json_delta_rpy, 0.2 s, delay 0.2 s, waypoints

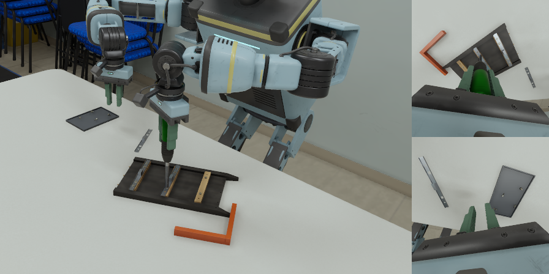R 428 -273 848, 0 0 -100, 47 -88 0, 22. L 577 100 925, 0 0 -100, -33 -95 0, 31. Base. Camera 1243 707 1461, -70 -51 -50, -63 77 8

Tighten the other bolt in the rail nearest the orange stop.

{"right": {"position": {"x": -0.2, "y": -0.2, "z": 0.3}, "rotation": {"roll": -0.1, "pitch": 0.0, "yaw": -0.2}}, "left": {"position": {"x": -0.5, "y": -0.2, "z": 1.0}, "rotation": {"roll": -0.4, "pitch": 0.7, "yaw": 0.0}, "grip": 0.00}, "base": {"forward": 0.0, "left": -0.3, "turn_left": 0.0}}
